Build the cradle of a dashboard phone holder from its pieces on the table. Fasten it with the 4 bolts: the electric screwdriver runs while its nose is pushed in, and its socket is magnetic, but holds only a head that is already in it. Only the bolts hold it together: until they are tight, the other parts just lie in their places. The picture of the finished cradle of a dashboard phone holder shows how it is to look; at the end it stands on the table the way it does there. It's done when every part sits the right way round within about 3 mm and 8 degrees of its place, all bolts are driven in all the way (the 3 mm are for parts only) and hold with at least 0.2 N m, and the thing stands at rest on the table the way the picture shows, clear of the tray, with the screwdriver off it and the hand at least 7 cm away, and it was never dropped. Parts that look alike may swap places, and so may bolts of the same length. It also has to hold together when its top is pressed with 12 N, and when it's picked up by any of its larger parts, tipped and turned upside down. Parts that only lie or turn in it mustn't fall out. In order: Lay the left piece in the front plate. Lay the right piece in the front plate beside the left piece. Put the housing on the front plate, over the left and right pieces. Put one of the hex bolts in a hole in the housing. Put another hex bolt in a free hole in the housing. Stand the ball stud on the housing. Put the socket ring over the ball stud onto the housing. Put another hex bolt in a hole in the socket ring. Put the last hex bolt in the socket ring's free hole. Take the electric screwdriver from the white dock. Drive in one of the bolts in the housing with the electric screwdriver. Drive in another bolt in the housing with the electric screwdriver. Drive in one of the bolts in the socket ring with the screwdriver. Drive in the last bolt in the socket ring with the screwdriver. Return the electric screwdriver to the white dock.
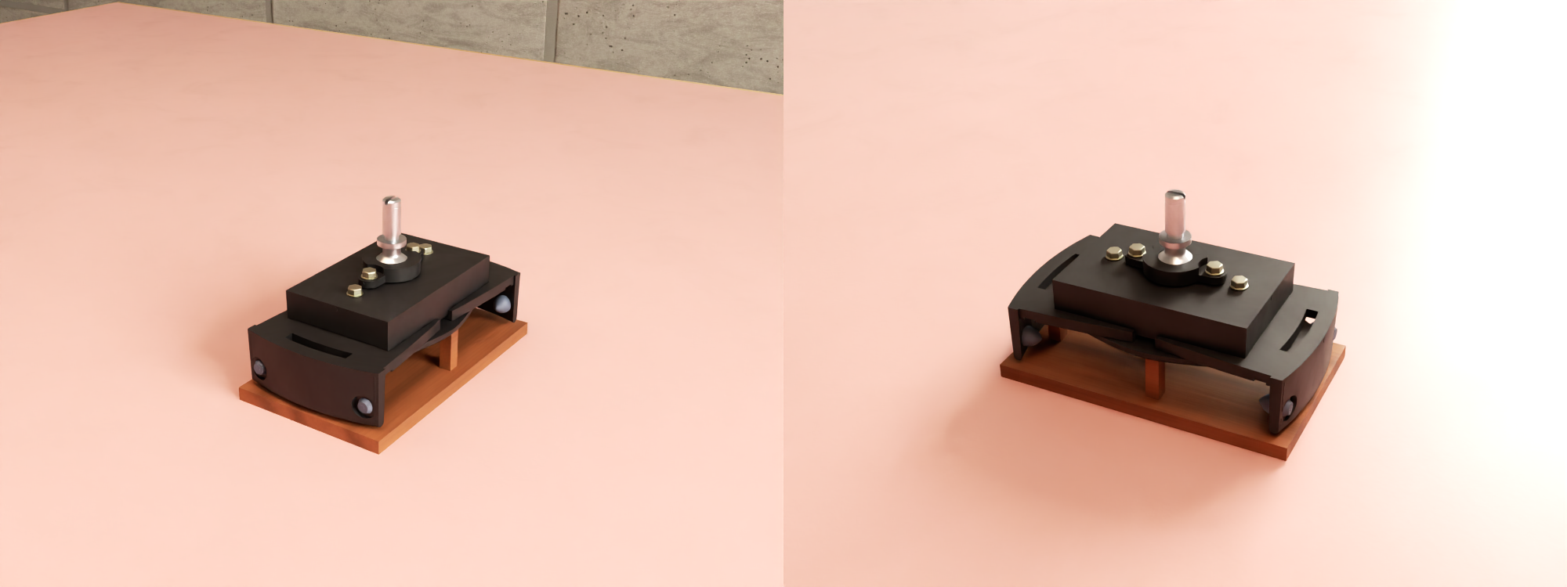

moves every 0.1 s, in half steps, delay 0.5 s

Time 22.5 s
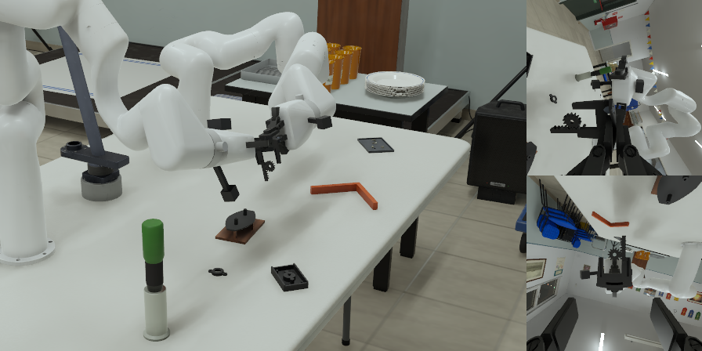C523 R491642628551525583415526545089e384561613 L500643645453501412477403511004e515622797

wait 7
R502502504
R507504514
R512506526501500498491
R520510538
R526512540
R526512540
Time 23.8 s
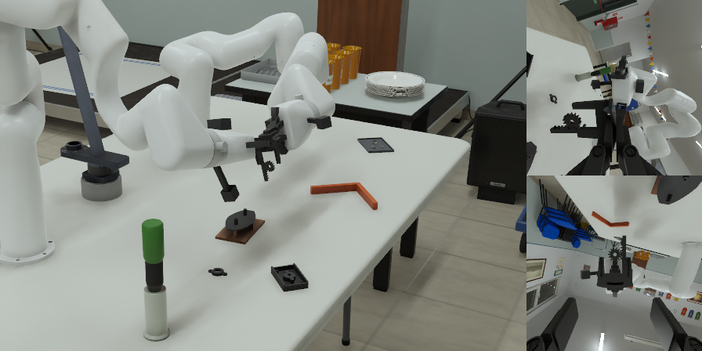C523 R491642628551524582415526545089e384561613 L500643645453501412477403511004e515622797

R523508532
R515510526
R511504517
hold
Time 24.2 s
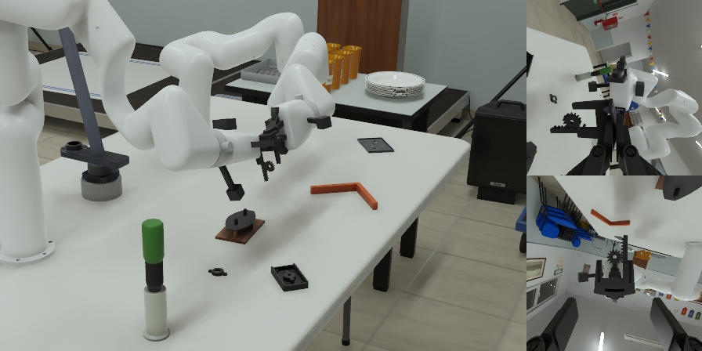C523 R495644635551524583415526545082e387562615 L500643645453501412477403511004e515622797

hold
hold
R500500500500500500460
R500500500502500501460
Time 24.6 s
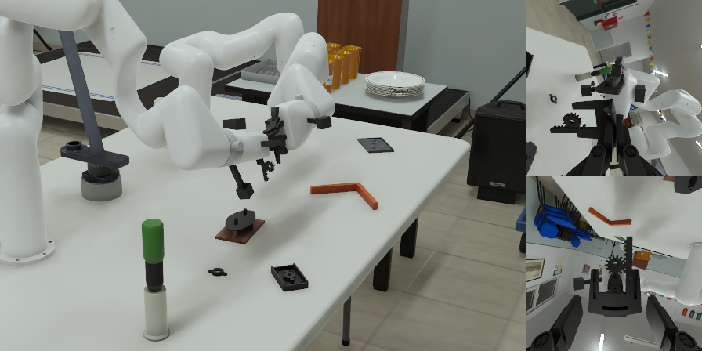C523 R499645641551524583415526545080e390562616 L500643645453501412477403511004e515622797

R500500500502500501460
R500500500500500500460
R500500500500500500460
R500500500500500500490 L500500500
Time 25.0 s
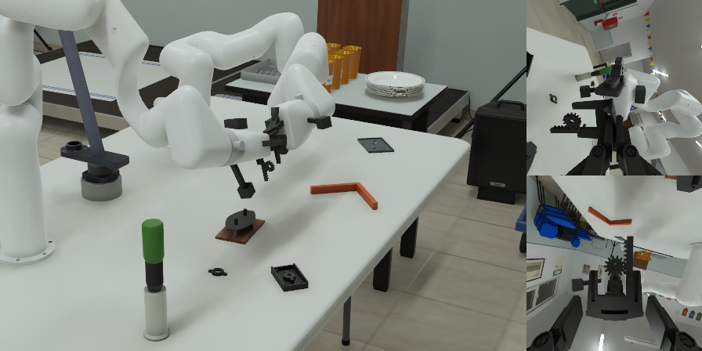C523 R499645641551524583415526545080e390562616 L500643645453501412477403511004e515622797

R500500500500500500490
R500500500500500500490
hold
hold
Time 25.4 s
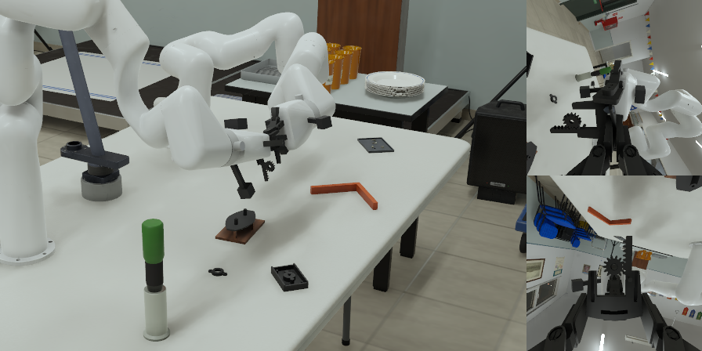C523 R499645641551524583415525545065e391562616 L500643645453501412477403512004e515622797

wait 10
L500500500500500500518
hold
hold
hold
hold
hold
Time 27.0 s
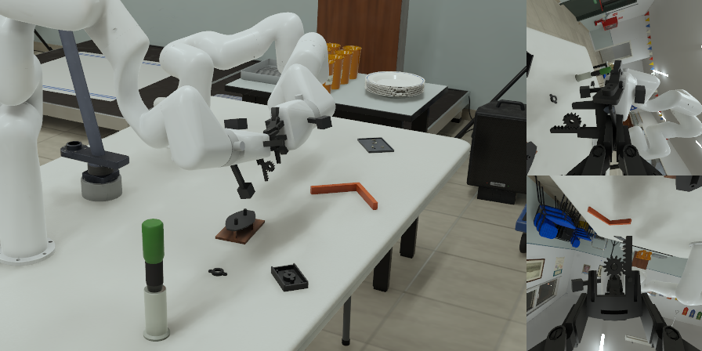C523 R499645641551523583415525545065e391562616 L500643645453501412477403511004e515622797

hold
hold
R498498496 L502500504
R490498487497500500500 L509500518
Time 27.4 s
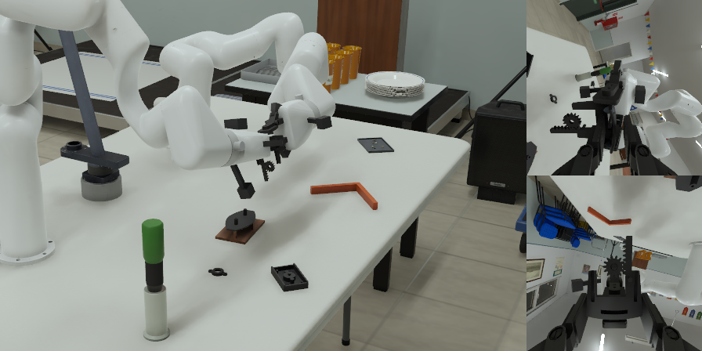C523 R499645641551523583415525545065e391562616 L500643645453501412477403511024e515622797

R483500480493502505500 L519500534500500500540
R481516489480502514500 L530502551504500498540
R482534509465500523500 L538502566511500493540
R486550530450500531500 L543502573522500487540
R489558535442502538500 L541502576530502483540
R492560540439504538500 L538504576534502481540
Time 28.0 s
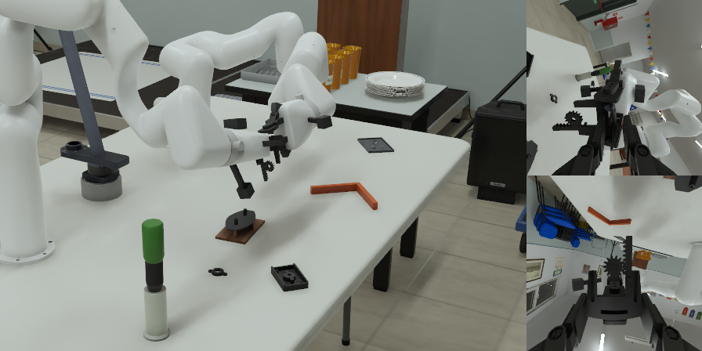C523 R498645639551525582415526545065e388562616 L501643647453501412477403511024e513621800

R495560540437504538500 L541506579537502481533
R495562543437504538500 L539504578538502480500
R496562541435504537500 L541502576538502480500
R495562543438504537500 L539504575537502481500
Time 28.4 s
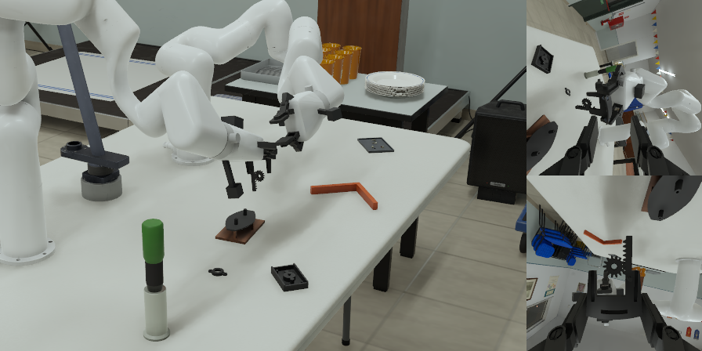C523 R494653642544553572411521540065e383561617 L509644661454513412471404501052e501604808

R494562545438504537500e565524557 L543502576537500481500
R493562539439504535500 L540504570535502483500
R491558532442504532500 L535502561530502483500
R494558526448504527500 L527502549523502488500
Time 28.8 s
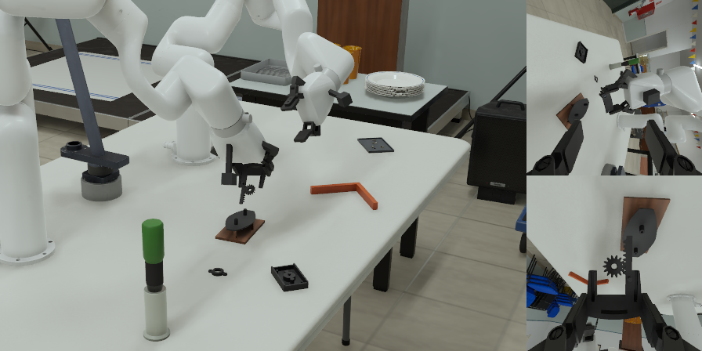C523 R493664649529584545407513535065e386561620 L516645675457537417461410481083e488589809

R495554522462502520500 L517502533515502492500
R495546512478502513500 L507502514508502496500
R498532509490500505500
R500516503
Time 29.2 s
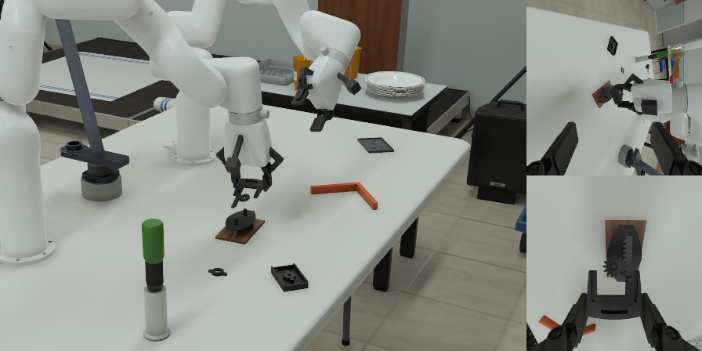C523 R492676657506600505406504534065e398566631 L524646690463561430450423460089e474577805

hold
L500498500
hold
hold
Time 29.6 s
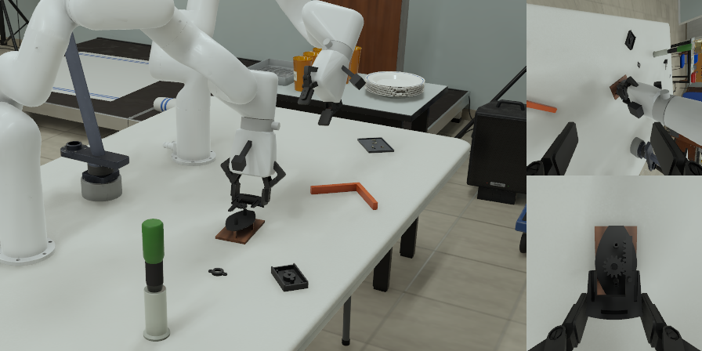C523 R491688662491597477407500536065e410576644 L528646697467571438445432451089e469573801

L500500500
hold
hold
hold
hold
